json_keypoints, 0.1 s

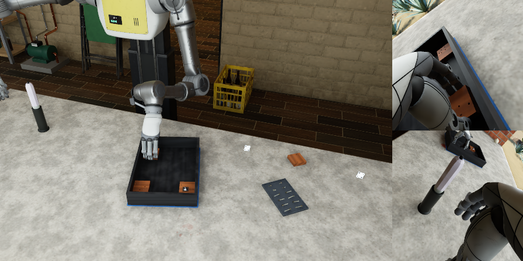R 586 -370 184, 0 0 -100, 17 98 0, 79, tips 11 4 134, 25 98 136, 6 99 136, -11 99 131. L 572 296 37, -1 0 -100, -96 -29 1, 45, tips 14 -21 134, 25 -82 135, 7 -83 135, -11 -81 131. Base. Camera 1458 774 863, -77 -25 -59, -31 95 0
{"right": {"points": [585.1, -369.9, 303.6, 577.0, -418.2, 183.4, 594.1, -321.0, 183.7], "thumb": [10.9, 3.6, 133.8], "index": [24.9, 98.4, 135.6], "middle": [6.1, 98.7, 135.6], "ring": [-11.1, 99.1, 131.2]}, "left": {"points": [572.2, 296.3, 157.2, 540.3, 286.7, 37.3, 602.7, 305.5, 37.0], "thumb": [13.7, -20.9, 134.1], "index": [25.4, -81.7, 135.3], "middle": [6.5, -82.9, 135.1], "ring": [-11.0, -81.0, 131.1]}, "base": [0.0, 0.0, 0.000]}

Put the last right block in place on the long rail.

{"right": {"points": [585.0, -369.9, 303.6, 576.9, -418.2, 183.5, 594.1, -320.9, 183.8], "thumb": [10.4, 3.5, 133.7], "index": [24.9, 98.1, 135.6], "middle": [6.1, 98.9, 135.6], "ring": [-11.1, 99.3, 131.2]}, "left": {"points": [573.9, 288.5, 155.0, 548.9, 282.7, 35.1, 597.4, 297.6, 35.0], "thumb": [11.7, -47.8, 127.0], "index": [23.9, -65.7, 132.3], "middle": [6.0, -76.0, 133.2], "ring": [-11.3, -79.1, 130.9]}, "base": [0.1, -0.2, 0.000]}
